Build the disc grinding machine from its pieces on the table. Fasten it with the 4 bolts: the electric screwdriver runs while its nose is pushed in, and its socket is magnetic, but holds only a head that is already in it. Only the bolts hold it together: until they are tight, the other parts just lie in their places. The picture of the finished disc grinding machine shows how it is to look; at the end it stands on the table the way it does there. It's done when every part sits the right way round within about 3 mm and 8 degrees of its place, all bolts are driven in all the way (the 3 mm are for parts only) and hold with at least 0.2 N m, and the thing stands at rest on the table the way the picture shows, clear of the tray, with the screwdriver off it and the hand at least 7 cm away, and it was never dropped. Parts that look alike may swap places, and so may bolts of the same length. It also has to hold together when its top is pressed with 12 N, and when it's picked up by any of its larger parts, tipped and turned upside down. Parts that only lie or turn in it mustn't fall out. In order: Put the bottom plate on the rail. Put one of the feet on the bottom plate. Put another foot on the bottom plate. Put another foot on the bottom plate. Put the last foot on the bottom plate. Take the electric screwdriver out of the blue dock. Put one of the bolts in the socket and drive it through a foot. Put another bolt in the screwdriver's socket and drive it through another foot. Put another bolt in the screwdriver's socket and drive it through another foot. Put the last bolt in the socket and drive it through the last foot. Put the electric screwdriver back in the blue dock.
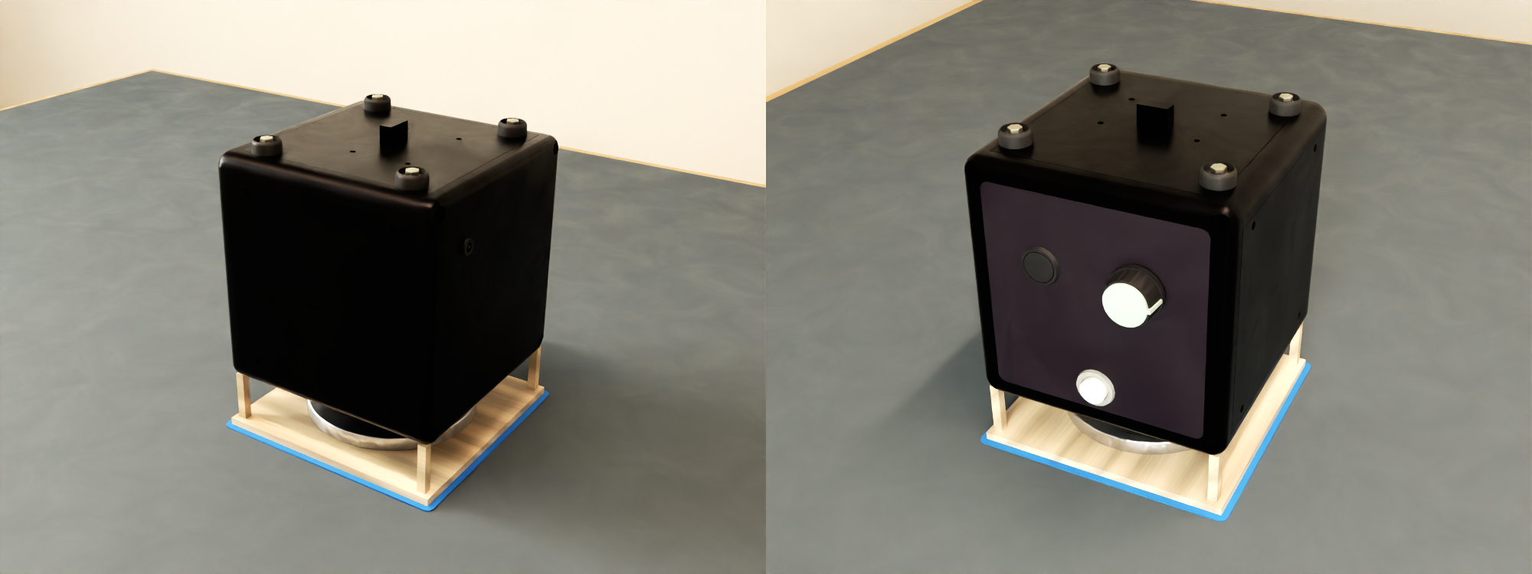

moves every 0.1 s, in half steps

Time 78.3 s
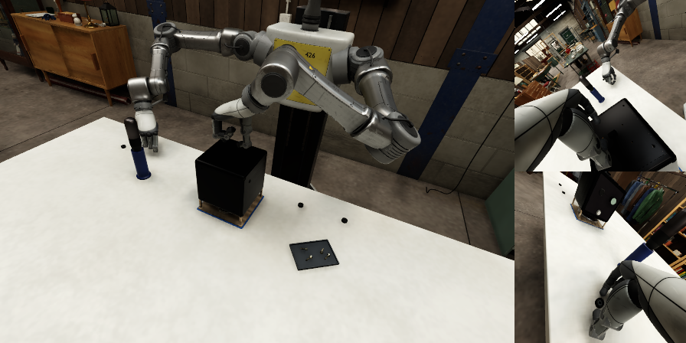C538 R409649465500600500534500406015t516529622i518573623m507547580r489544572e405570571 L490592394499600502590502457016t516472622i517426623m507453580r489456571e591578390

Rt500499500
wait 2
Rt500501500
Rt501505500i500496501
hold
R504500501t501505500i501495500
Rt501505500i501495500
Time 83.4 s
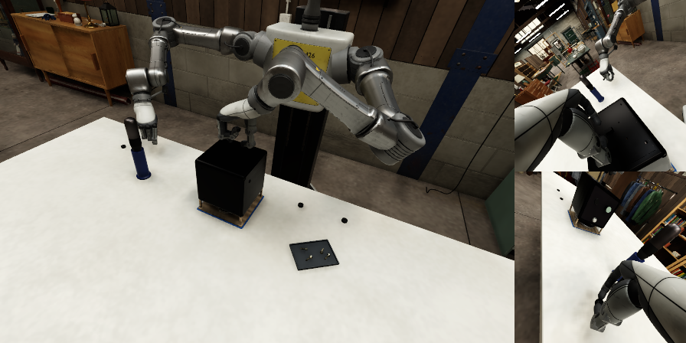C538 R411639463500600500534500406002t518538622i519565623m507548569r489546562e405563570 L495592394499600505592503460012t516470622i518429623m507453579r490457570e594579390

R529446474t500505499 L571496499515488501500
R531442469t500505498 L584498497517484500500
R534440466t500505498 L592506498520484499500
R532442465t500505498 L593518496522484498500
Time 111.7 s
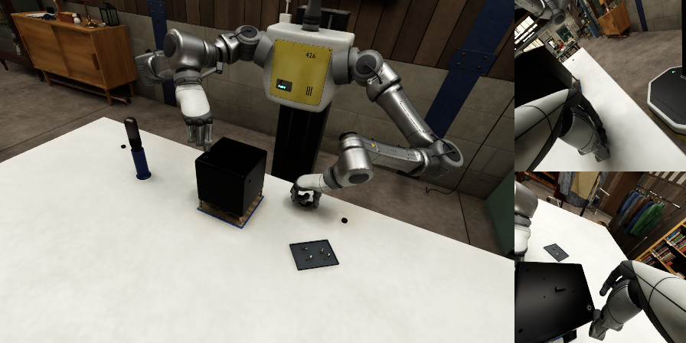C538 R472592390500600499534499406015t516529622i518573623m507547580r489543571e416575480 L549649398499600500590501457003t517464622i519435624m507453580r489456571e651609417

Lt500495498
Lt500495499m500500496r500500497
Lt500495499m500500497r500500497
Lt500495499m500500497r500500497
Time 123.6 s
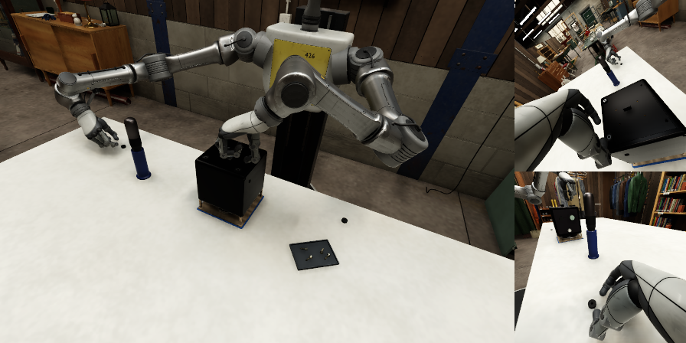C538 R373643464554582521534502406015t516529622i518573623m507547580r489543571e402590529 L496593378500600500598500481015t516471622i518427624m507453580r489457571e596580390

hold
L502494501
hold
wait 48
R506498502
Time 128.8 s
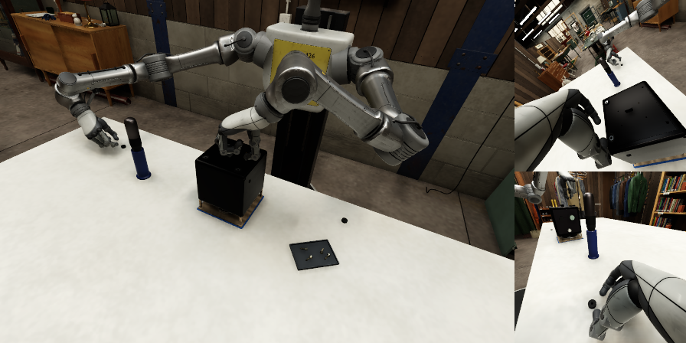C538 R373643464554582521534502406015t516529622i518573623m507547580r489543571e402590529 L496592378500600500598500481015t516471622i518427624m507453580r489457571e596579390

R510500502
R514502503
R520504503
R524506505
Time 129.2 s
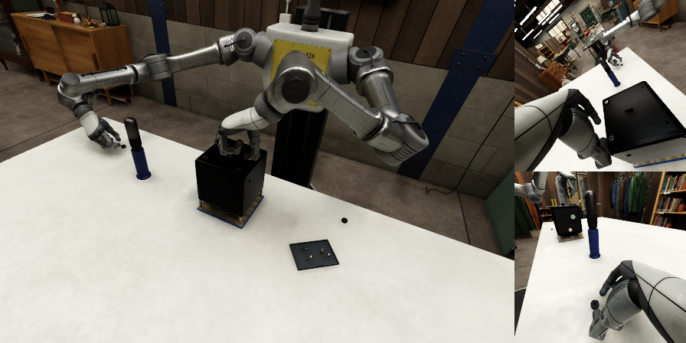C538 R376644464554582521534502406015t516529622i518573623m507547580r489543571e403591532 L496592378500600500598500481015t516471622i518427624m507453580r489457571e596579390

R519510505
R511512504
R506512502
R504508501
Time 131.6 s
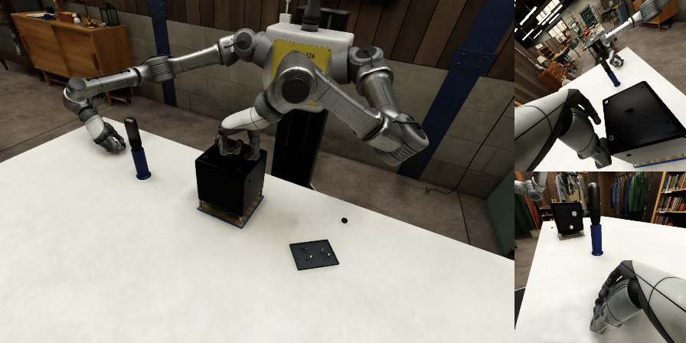C538 R378648465554582521534502406005t517536622i519567624m507547580r489543571e403593534 L496592378500600500598500481015t516471622i518427624m507453580r489457571e596579390

Rt500501500i500499500
Rt500503498i500496498m500500497r500501498
Rr500500497
Rt500505498i500495498m500500496r500500497
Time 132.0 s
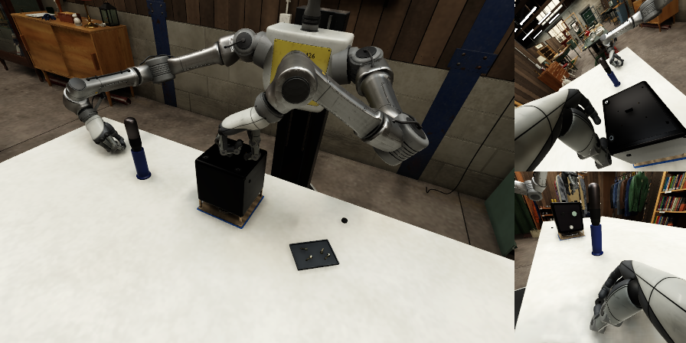C538 R378648465554582521534502406004t517537622i518566623m507547578r489544569e403593534 L496592378500600500598500481015t516471622i518427624m507453580r489457571e596579390

Rt500505499m500500497r500500497
Rt500505500i501496499m500500497r500500497
Rm500500497r500500497
R502496501t500504499m500500497r500501497
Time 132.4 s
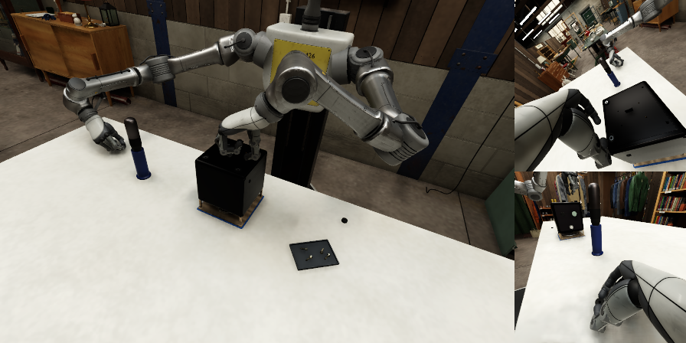C538 R378648465554582521534502406003t517537622i519566623m507547574r489543565e403593534 L496592378500600500598500481015t516471622i518427624m507453580r489457571e596579390

R502494501t500504498m500500497
R504490501t500504498m500501498r500501499
R504484501489496502500t500504499m500501498r500501499
R501480503475490504500t500504499i500495498 L504498501
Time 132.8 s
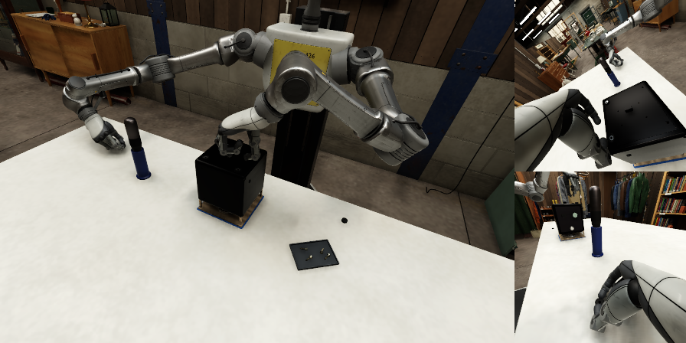C538 R378647464553583519535499406003t518537622i519566624m507548571r489545563e403593535 L496592378500600500598500481015t516471622i518427624m507453580r489457571e596579390

R502480505466482506500t500504499
R505484504457478507500t500504499
R502488505453478510500t500504499
R502488505453476510500t500505498
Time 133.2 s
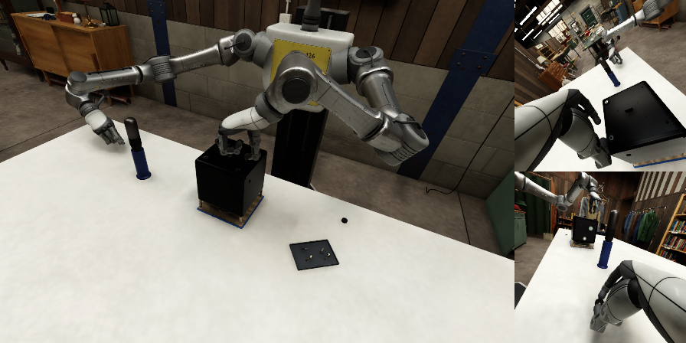C538 R378644464546589500549474417003t517537623i519565623m507548570r489545563e404595540 L496592378500600500598500481015t516471622i518427624m507453580r489457571e596579390

R502488505455476513500t500505498
R502490505454476515500t500505498e503510503
R502492505455474517500t500505498
R503492503456476520500t500505498
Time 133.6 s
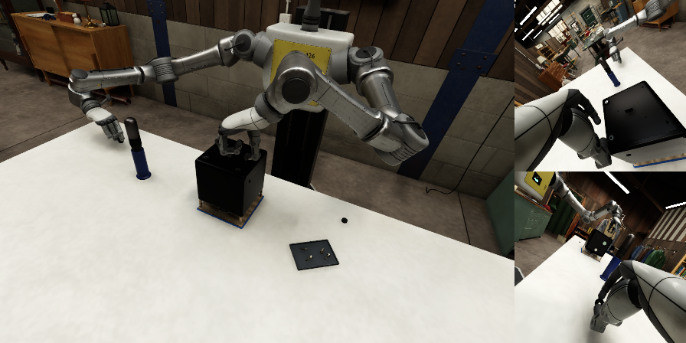C538 R377642464537590476568456441003t517537622i519565623m507548570r489545563e405598543 L496592378500600500598500481015t516471622i518427624m507453580r489457571e596579390

R505496504456476522500t500505498
R504498506457476524500t500505498
R504500506459476525500t500505498
R506502507460476528500t500505498
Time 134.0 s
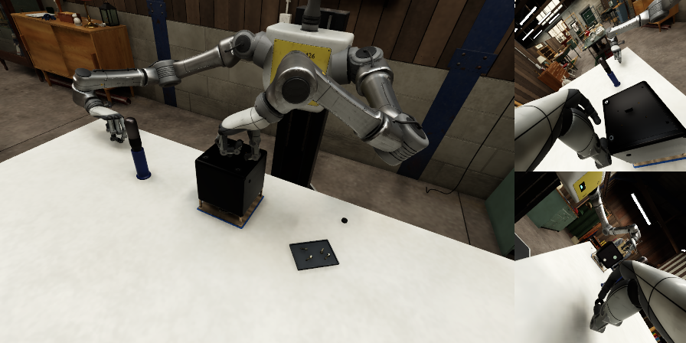C538 R377642464527584453584455470003t517537622i519565623m507548570r489545563e407602546 L496592378500600500598500481015t516471622i518427624m507453580r489457571e596579390

R506506507459478529500t500505498e509514516
R506506507460480532500t500505498i501497499
R505508508462482533500t500505498
R506512507464482533500t500505498
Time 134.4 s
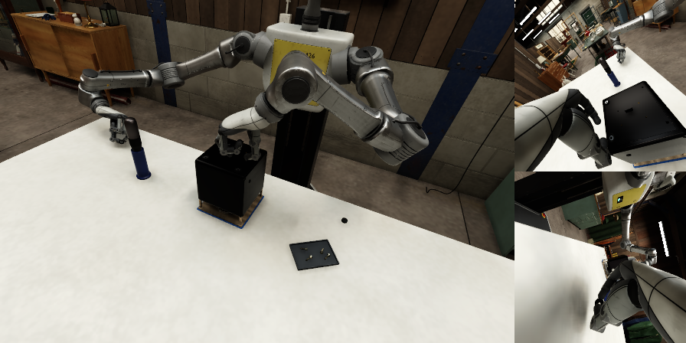C538 R377644465517572432596473495003t517537622i519565623m507548570r489545563e409605551 L496592378500600500598500481015t516471622i518427624m507453580r489457571e596579390

R506512507467484530500t500505498
R504510506472488528500t500505498
R505508504480492518500t500505498
R503510503491496507500t500505498
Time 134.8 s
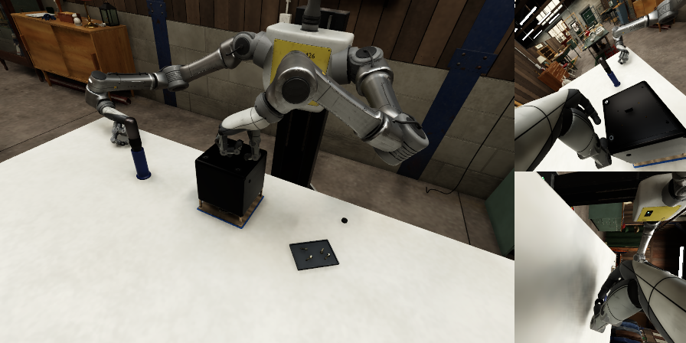C538 R377646465511559420599493508003t517537622i519565623m507548570r489545563e412610556 L496592378500600500598500481015t516471622i518427624m507453580r489457571e596579390

R502508501499500504500t500505498
R502506501t500505498
R504504501500500500500t500505498
R503502503t500504499i500498500
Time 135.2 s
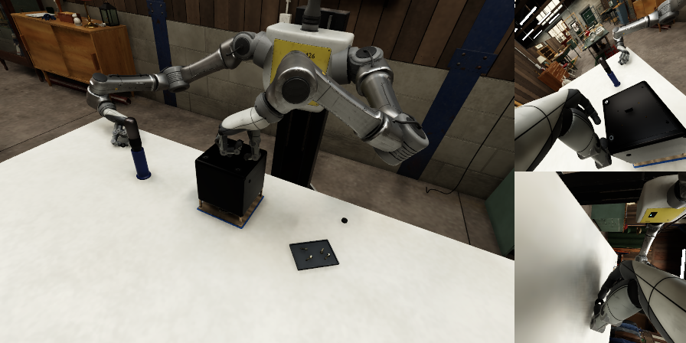C538 R377648465511558420599494509003t517537622i519565623m507548570r489545563e413611556 L496592378500600500598500481015t516471622i518427624m507453580r489457571e596579390

R502502505t500502500i500499500
Rt500499500i500501500
R502500505
Rt500499500i500501500
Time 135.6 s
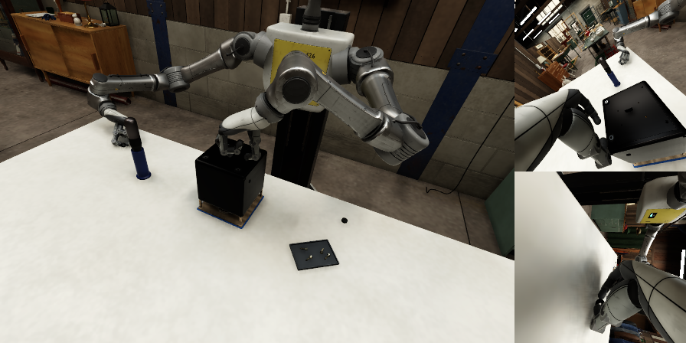C538 R378648466511558420599494509004t517537622i519566623m507548570r489545563e413611556 L496592378500600500598500481015t516471622i518427624m507453580r489457571e596579390

R500500504t500499500i500501500
R501498503t500497500i500503500
R504496495t498492500i499506500m500500502r500499502
R504494482t498490500m500499506r500499505
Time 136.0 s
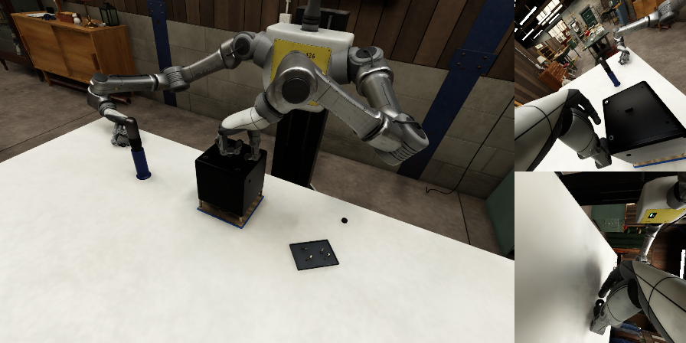C538 R377648465511559420599494509009t517533622i519569623m507548571r489545563e413611556 L496592378500600500598500481015t516471622i518427624m507453580r489457571e596579390

R505492474t499493500m500500506r500499506
R504488472t500499500m500500506r500499505
R498490478m500500504r500499504
R490494486
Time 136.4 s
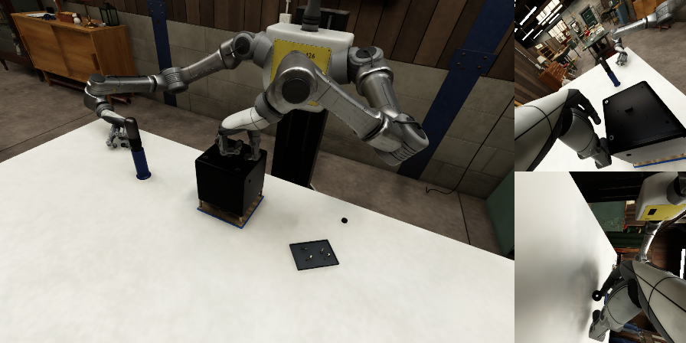C538 R377646460511559420599494509015t516528622i518572623m507547578r489543570e412611551 L496592378500600500598500481015t516471622i518427624m507453580r489457571e596579390

R484496492
R480496497i499501500m499500501
R485496505
R493496512m500500501
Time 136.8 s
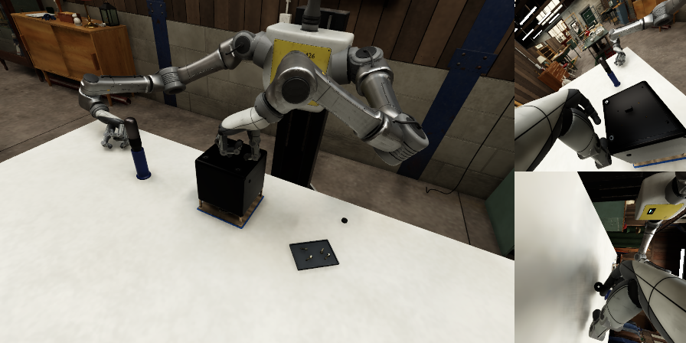C538 R373646459511558420599494509015t516528622i518573623m506547580r489543571e410609547 L496592378500600500598500481015t516471622i518427624m507453580r489457571e596579390

R497498518e496492509
R501498520
R502494518
R501492515
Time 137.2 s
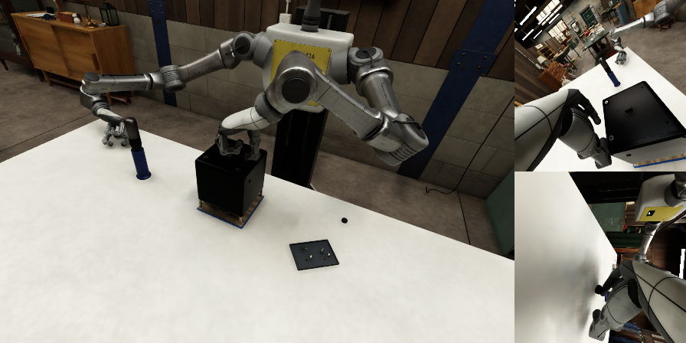C538 R373646463511559420599494509015t516528622i517573623m507547580r489543571e410608550 L496592378500600500598500481015t516471622i518427624m507453580r489457571e596579390

R502486511
R501478509
R502474505
R501478503
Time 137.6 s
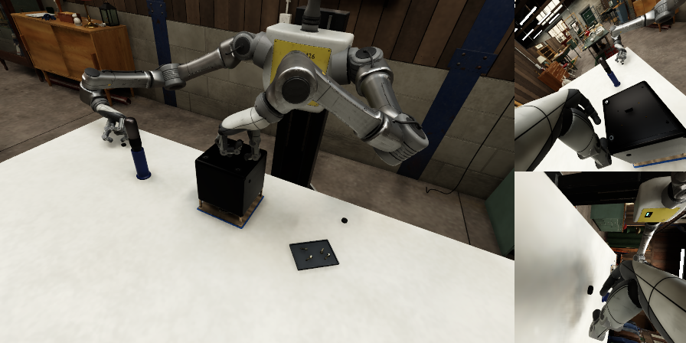C538 R372642464511559420599494509015t516528622i517573623m507547580r489543571e410607553 L496592378500600500598500481015t516471622i518427624m507453580r489457571e596579390

R501486503
hold
hold
hold
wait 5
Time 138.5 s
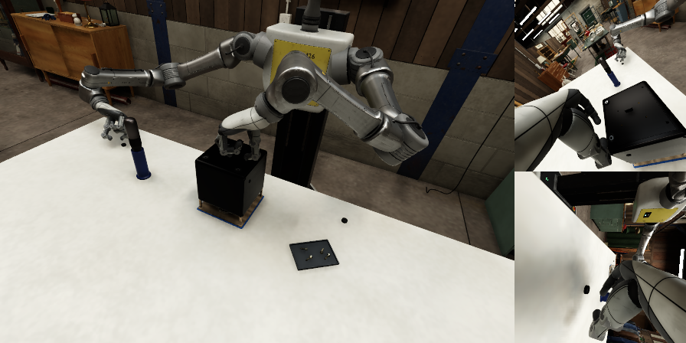C538 R372641465511559420599494509015t516528622i517573623m507547580r489543571e410606553 L496592378500600500598500481015t516471622i518427624m507453580r489457571e596579390

R504492501503502499500
R504484501508506495500
R504472501517512489500
R504458500527518485500
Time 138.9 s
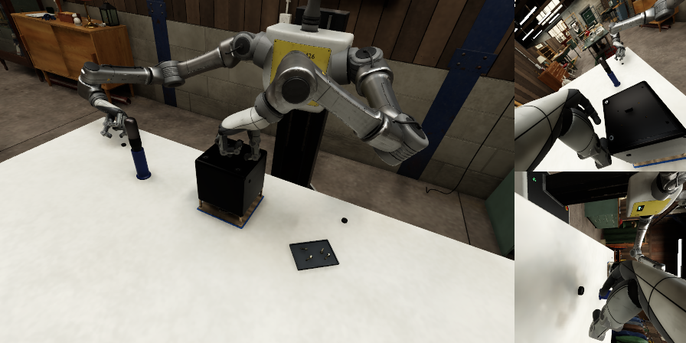C538 R372637465509566425599487501015t516528622i517573623m507547580r489543571e409604554 L496592378500600500598500481015t516471622i518427624m507453580r489457571e596579390

R506450500535524481500
R508450501540530479500
R509460504542534479500
R509472505541536481500e488456515
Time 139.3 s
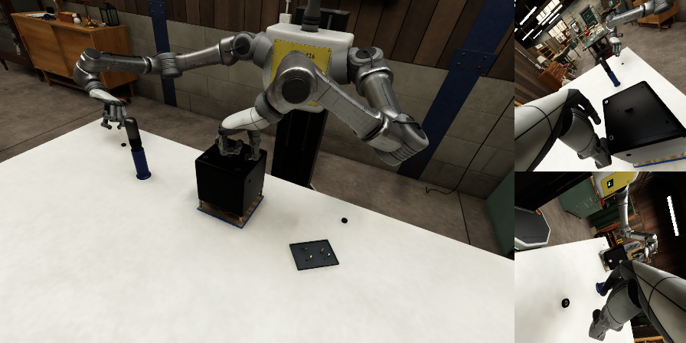C538 R374629466506585447593476472015t516528622i517573623m507547580r489543571e406596557 L496592378500600500598500481015t516471622i518427624m507453580r489457571e596579390

R510494508542538484500
R510512508542540486500
R509526504542544490500
R509536499543544495500
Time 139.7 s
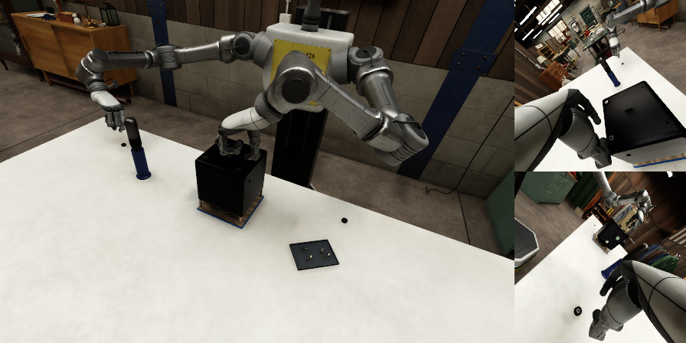C538 R375634468502597476576483438015t516529622i517573623m507547580r489543571e405589561 L496592378500600500598500481015t516471622i518427624m507453580r489457571e596579390

R507536498537540497500
R504532500532536499500
R504524500523528500500
R504514500515516501500
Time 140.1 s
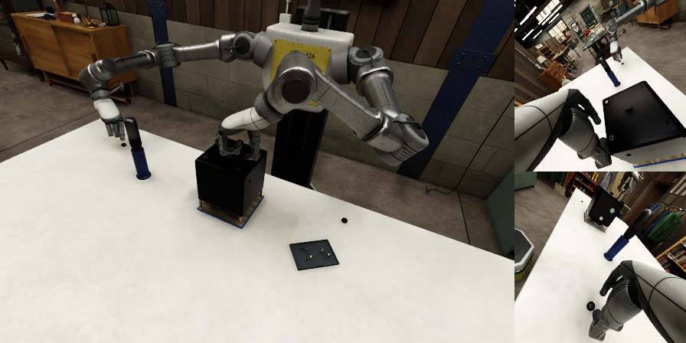C538 R376641468501600498559498419015t516529622i517573623m507547580r489543571e404586561 L496592378500600500598500481015t516471622i518427624m507453580r489457571e596579390

R503504499506508502500
hold
hold
hold
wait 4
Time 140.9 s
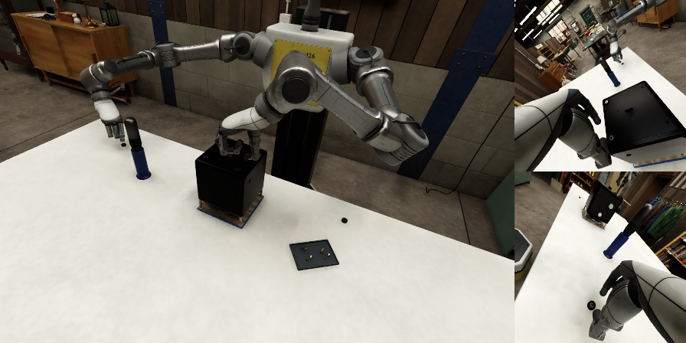C538 R375641468500600499557499418015t516529622i517573623m507547580r489543571e404586561 L496592378500600500598500481015t516471622i518427624m507453580r489457571e596579390

R504498501
R504502501
R504508501
R506514500
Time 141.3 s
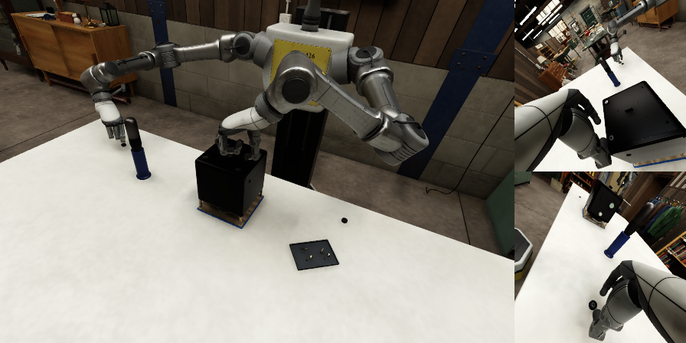C538 R376643468500600500557499418015t516529622i517573623m507547580r489543571e404586561 L496592378500600500598500481015t516471622i518427624m507453580r489457571e596579390

R508518501
R508518501
R506516502
R504514501
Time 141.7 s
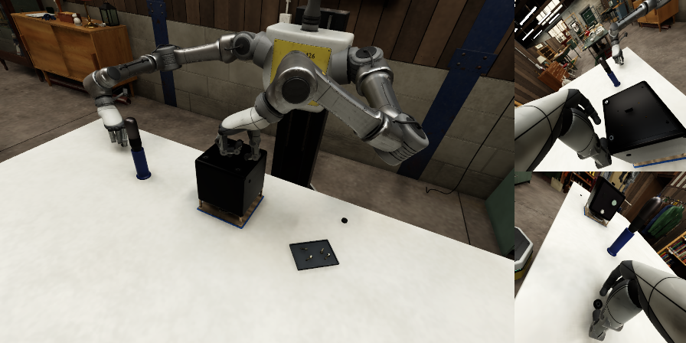C538 R377647468500600499557499418015t516529622i517573623m507547580r489543571e405589561 L496592378500600500598500481015t516471622i518427624m507453580r489457571e596579390

R504512501
R502506501
R502502501
hold
Ri500500501
hold
hold
Ri500500501
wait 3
R501500503502500501500t500501500i500499501
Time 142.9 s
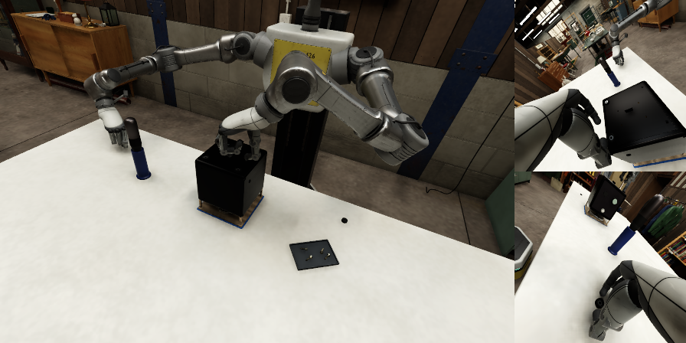C538 R377649468500600499557499418015t516529622i518573623m507547580r489543571e405590560 L496592378500600500598500481015t516471622i518427624m507453580r489457571e596579390

Rt501505500i500495500
hold
Rt501505500i501495500
Rt501505500i501495500
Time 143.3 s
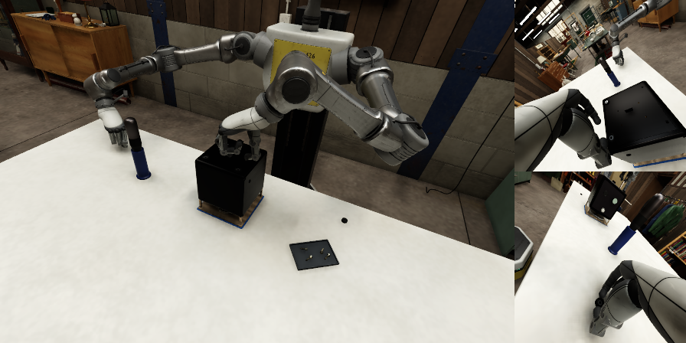C538 R377649468500600500557500418008t517533622i518568623m507547580r489543571e405590560 L496592378500600500598500481015t516471622i518427624m507453580r489457571e596579390

Rt501505500
Rt501505500i500496500
Rt500501500i500499500
Rt500503499i500497499m500500498r500501498
Rt500504498i500496498m500500496r500500497
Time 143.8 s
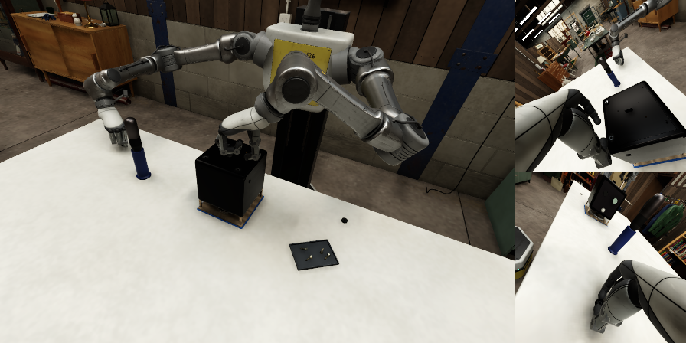C538 R377649468500600500557500418003t517537622i519565623m507547579r489544570e405590560 L496592378500600500598500481015t516471622i518427624m507453580r489457571e596579390

Rt501505498i501495498r500500497
Rt500505499m500500497r500500497
R502500501t500504499m500500497r500500497
Rm500500497r500500497
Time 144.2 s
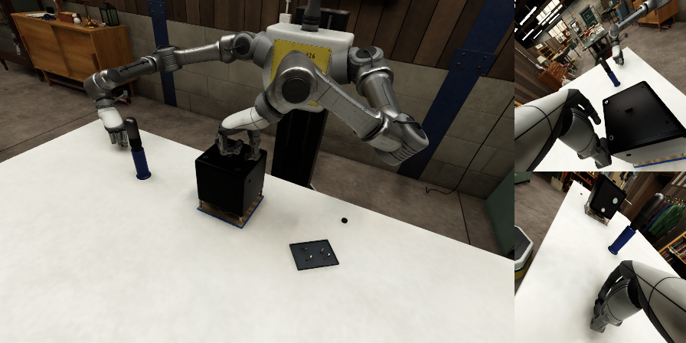C538 R377649468500600500557500418002t518537622i519565623m507547575r489544566e405590560 L496592378500600500598500481015t516471622i518427624m507453580r489457571e596579390

Rt500504499m500500497r500501497
R504502501t500504499m500500497
Rt500504499m500500497r500501498
Rt500505499m500501497r500501498
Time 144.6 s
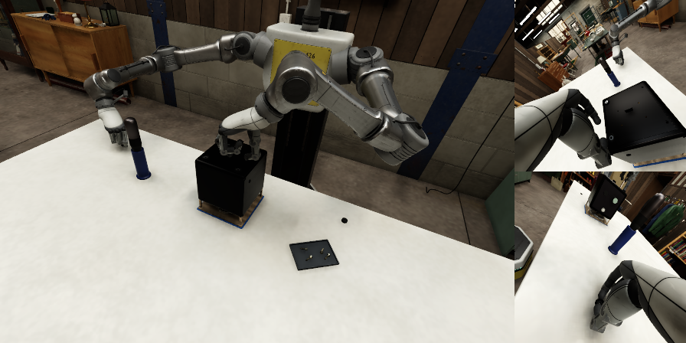C538 R377649468500600500557500418003t517537622i519565623m507547571r489545563e405590560 L496592378500600500598500481015t516471622i518427624m507453580r489457571e596579390

Rt500505499i500496499
Rt500505499
Rt500505499
Rt500505498
Rt500505498
R504498501t500505498
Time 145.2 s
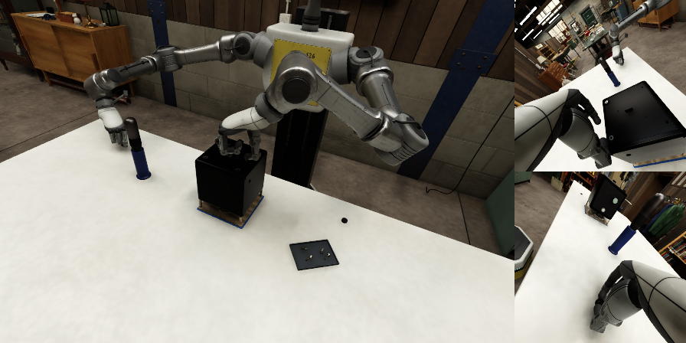C538 R377649468500600500557500418003t517537622i519565623m507548569r489545562e405590560 L496592378500600500598500481015t516471622i518427624m507453580r489457571e596579390

R504492501t500505499
R504484501t500505499
R504478501t500505499
R504474501t500505498i501495498
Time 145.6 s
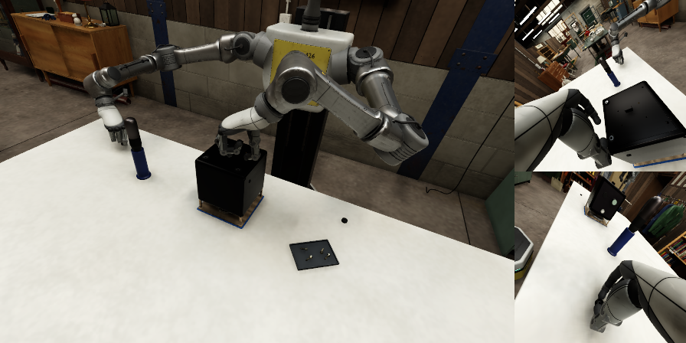C538 R377646468500600500557500418003t518538622i519565623m507548569r489545562e405588561 L496592378500600500598500481015t516471622i518427624m507453580r489457571e596579390

R502476501t500505498
R502484501t500505498
Rt500505498
Rt500505498
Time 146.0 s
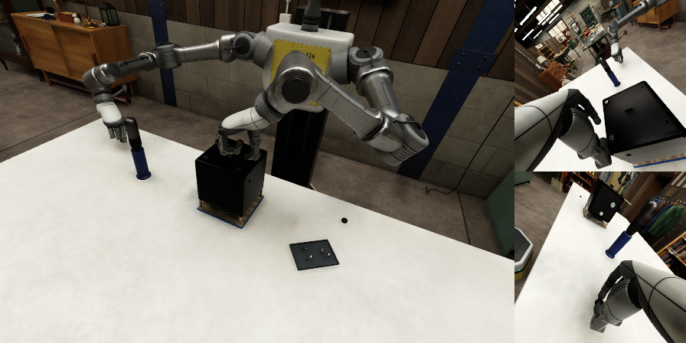C538 R377643468500600500557500418003t518538622i519565623m507548569r489545562e405587561 L496592378500600500598500481015t516471622i518427624m507453580r489457571e596579390

Rt500505498
Rt500505498
Rt500505498
Rt500505498
Rt500505498
Rt500505498
Rt500505499
Rt500505499
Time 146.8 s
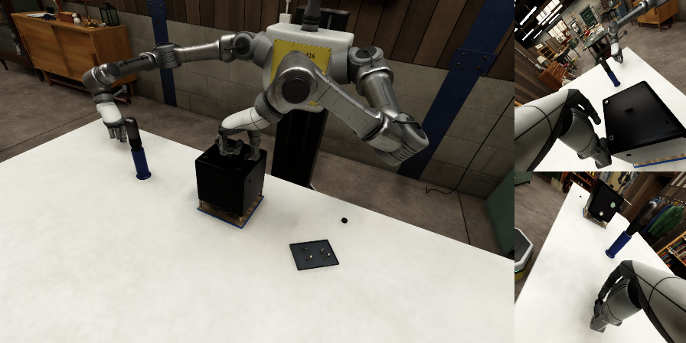C538 R377643468500600500557500418003t517537622i519565623m507548569r489545562e405587561 L496592378500600500598500481015t516471622i518427624m507453580r489457571e596579390

Rt500505498
Rt500505498
Rt500505498
Rt500505498
Rt500505498
Rt500505498
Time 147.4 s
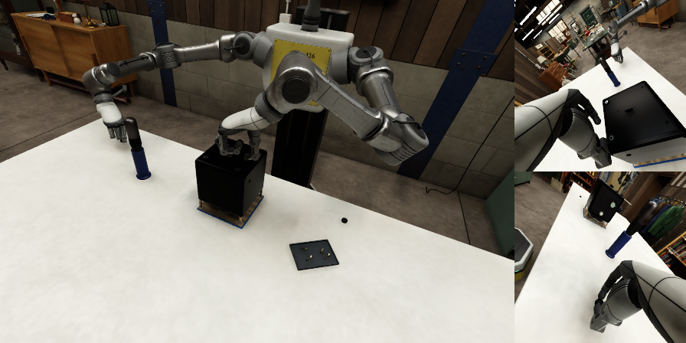C538 R377643468500600500557500418003t517537622i519565623m507548569r489545562e405587561 L496592378500600500598500481015t516471622i518427624m507453580r489457571e596579390

R504494501t500505498 L504498501
R506488500500498500500t500505498 L510498502
R511478498502496501500t500505498e495486490 L523498502
R520462493506496500500t500505498 L540498500
